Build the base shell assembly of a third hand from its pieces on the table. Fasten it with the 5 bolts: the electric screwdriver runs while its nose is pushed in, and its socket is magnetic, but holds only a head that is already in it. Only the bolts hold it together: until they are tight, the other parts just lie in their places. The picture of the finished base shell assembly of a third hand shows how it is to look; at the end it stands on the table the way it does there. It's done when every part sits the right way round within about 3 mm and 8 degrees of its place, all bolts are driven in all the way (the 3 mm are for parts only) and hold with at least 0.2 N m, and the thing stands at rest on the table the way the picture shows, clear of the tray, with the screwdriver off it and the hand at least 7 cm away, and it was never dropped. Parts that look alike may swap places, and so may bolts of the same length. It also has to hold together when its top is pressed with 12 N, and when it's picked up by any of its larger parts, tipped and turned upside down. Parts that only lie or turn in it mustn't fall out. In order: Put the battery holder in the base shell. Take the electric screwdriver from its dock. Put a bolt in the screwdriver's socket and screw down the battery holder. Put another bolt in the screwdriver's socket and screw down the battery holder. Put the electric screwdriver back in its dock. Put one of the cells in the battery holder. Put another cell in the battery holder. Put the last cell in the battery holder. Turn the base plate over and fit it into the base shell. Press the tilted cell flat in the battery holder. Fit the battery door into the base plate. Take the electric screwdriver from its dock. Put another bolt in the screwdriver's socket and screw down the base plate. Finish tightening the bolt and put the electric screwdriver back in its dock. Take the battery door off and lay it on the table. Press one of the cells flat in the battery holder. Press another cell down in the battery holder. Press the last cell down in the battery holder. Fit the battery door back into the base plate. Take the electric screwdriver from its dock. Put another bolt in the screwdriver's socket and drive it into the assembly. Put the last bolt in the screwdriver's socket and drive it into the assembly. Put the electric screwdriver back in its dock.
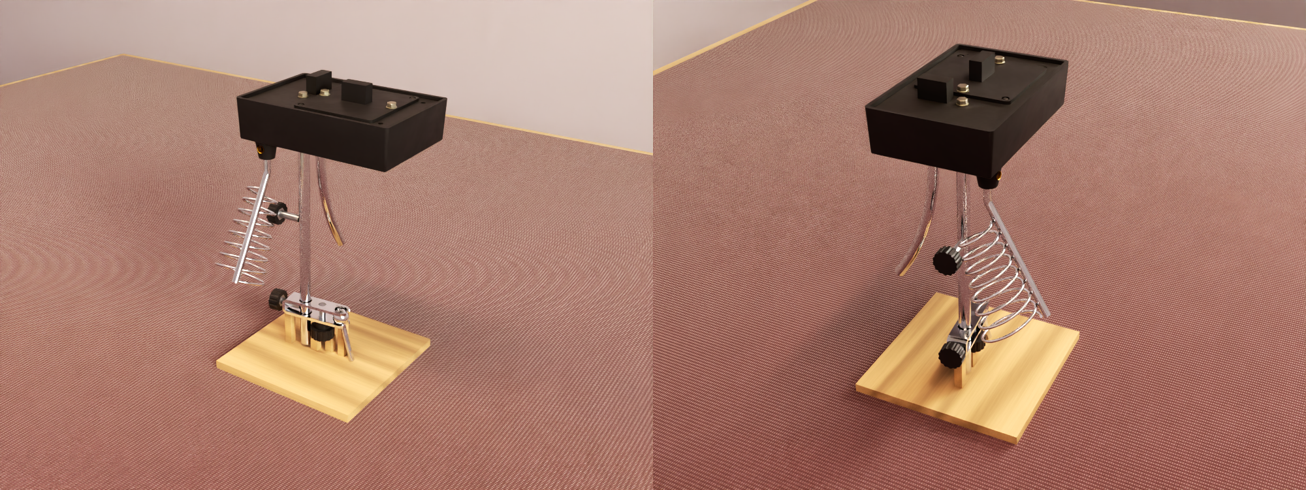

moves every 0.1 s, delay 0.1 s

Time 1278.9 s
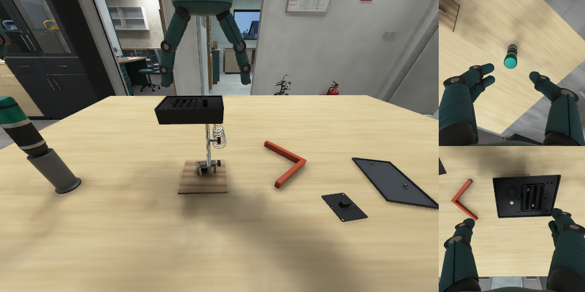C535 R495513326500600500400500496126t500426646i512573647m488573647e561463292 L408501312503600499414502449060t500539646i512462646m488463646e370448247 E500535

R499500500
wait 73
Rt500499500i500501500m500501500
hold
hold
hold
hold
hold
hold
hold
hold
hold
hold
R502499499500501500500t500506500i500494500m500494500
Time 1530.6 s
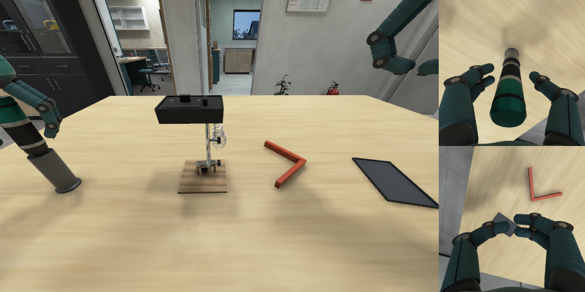C535 R565509306502600500451501587006t500488629i512511631m488511631e622468262 L408534311501600499414500449060t500539645i512462647m488462646e370459250 E500535

L501485500
L501475501
L500467502
L499464501
L500463500
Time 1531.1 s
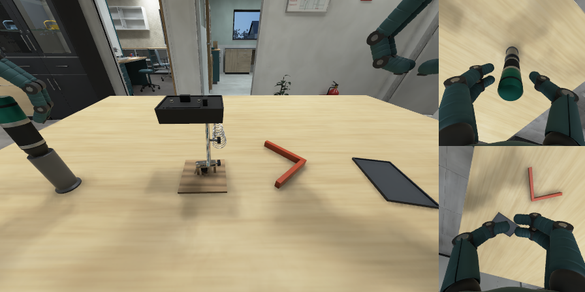C535 R565509306502600500451501587006t500488629i512511631m488511631e622468262 L408524312501600500414501449060t500539645i512462647m488462646e369455249 E500535

L500464500
L500464500
L500468500
L500475501
L500485501
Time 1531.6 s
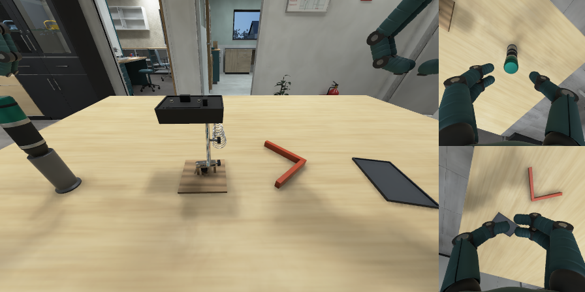C535 R565509306502600500451501587006t500488629i512511631m488511631e622468262 L408506312501600500414501449060t500539645i512462647m488462646e370449248 E500535

hold
L500499500
hold
hold
hold
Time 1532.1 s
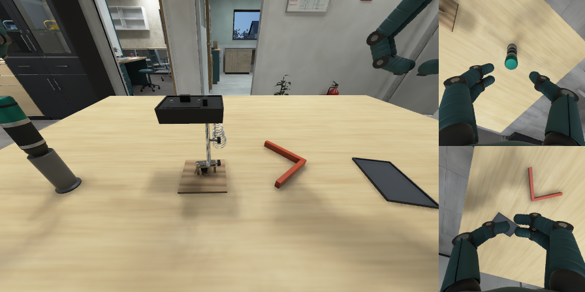C535 R565509306502600500451501587006t500488629i512511631m488511631e622468262 L408501312501600499414500449060t500539645i512462647m488462646e370448248 E500535

hold
hold
hold
hold
hold
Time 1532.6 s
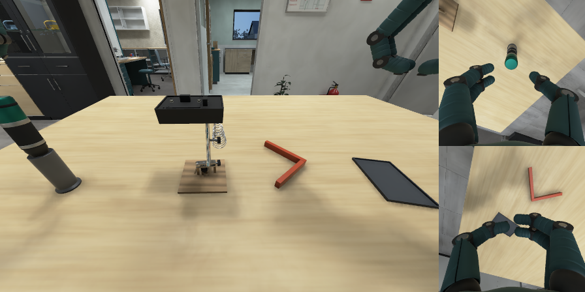C535 R565509306502600500451501587006t500488629i512511631m488511631e622468262 L408501312501600499414500449060t500539645i512462647m488462646e370448248 E500535

done
